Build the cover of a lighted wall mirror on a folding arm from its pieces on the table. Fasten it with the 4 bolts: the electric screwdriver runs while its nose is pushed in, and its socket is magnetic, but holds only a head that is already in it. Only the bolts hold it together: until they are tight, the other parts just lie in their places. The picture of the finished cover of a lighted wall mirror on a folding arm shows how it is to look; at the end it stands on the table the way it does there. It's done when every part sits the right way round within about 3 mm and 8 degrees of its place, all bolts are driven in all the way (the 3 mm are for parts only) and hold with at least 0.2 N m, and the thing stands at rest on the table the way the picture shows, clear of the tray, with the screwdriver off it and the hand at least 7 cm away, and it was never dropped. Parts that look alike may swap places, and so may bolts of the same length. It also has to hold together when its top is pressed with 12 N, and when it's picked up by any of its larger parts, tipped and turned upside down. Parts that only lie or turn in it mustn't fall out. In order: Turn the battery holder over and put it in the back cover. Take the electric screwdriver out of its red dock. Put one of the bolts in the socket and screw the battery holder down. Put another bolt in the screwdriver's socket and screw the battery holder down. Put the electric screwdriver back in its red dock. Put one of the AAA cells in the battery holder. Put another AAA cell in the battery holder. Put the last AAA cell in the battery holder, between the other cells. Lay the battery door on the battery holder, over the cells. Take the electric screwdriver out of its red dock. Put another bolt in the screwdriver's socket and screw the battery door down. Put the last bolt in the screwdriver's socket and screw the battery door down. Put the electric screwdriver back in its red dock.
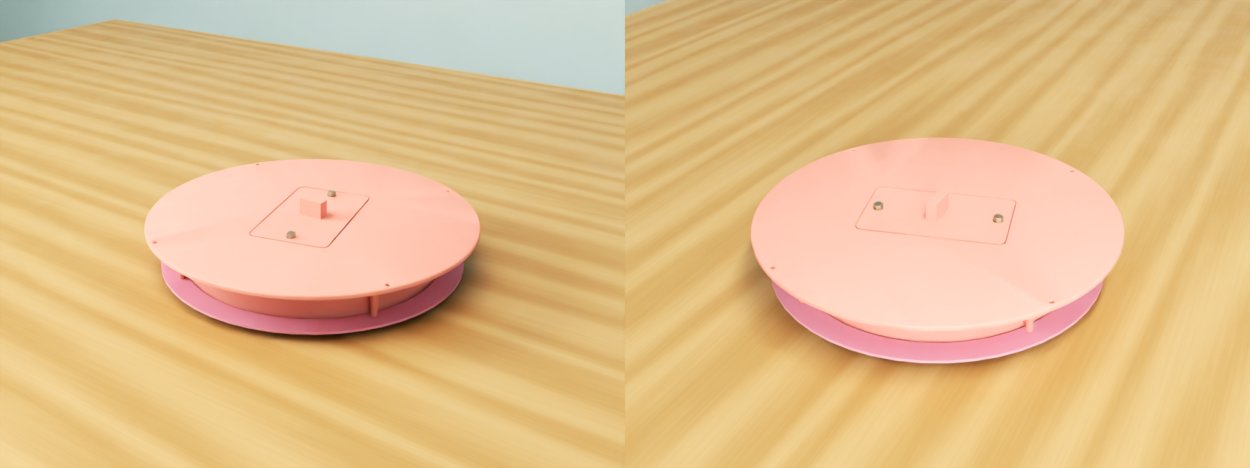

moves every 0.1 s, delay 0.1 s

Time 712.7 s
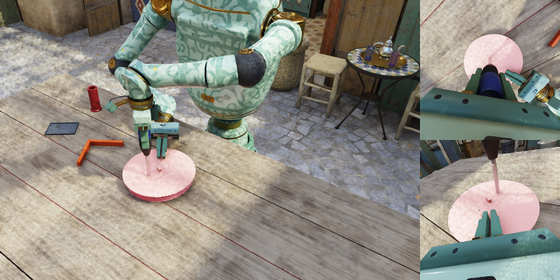C536 R458700489500537407400499500006e409663590 L452668469500600499484501599036e523602461

hold
L501504500
hold
hold
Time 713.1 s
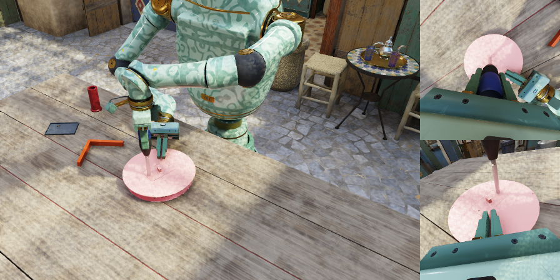C536 R458700489500537407400499500006e409663590 L452669469500600499484501599036e523602461

hold
hold
L500504501
hold
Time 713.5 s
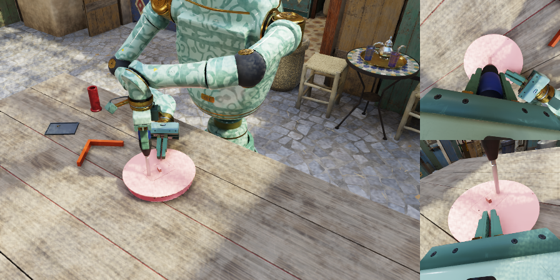C536 R458700489500537407400499500006e409663590 L452669469500600499484501599036e523602461

hold
hold
hold
L501504500
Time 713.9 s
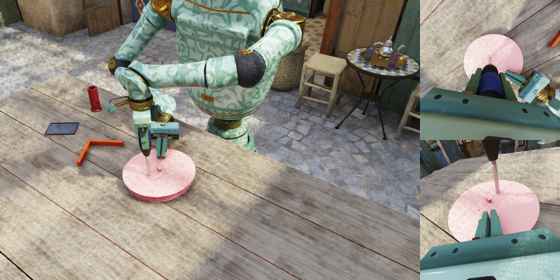C536 R458700489500537407400499500006e409663590 L452669469500600499484501599036e522603461

hold
hold
hold
hold
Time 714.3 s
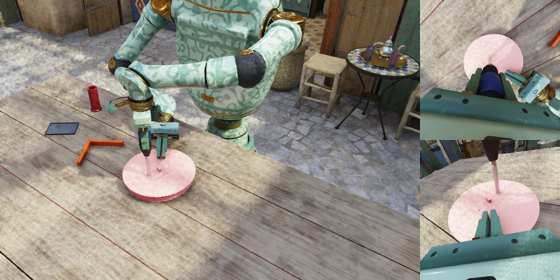C536 R458700489500537407400499500006e409663590 L452669469500600499484501599036e523603461

L500504500
hold
hold
hold
